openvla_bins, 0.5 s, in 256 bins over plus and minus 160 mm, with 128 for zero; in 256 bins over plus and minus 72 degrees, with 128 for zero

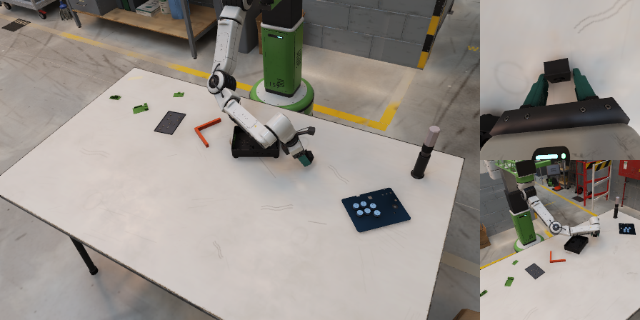R 258 -9 1506, 51 53 68, 19 70 -69, 50. Base. Camera 1897, -9 -68 -73

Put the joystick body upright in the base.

128 128 128 128 128 128 100 128 128 128
